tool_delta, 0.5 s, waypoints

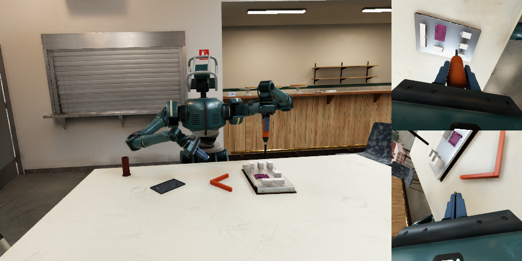R 42 357 1166, 77 64 5, -35 49 -80, 2. L 351 208 1152, 0 100 0, -1 0 100, 34. Base. Camera 467, -1 18 98, 100 4 0

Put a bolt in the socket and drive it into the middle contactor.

R574493582520549431498 L610491460500501501466 B500500500
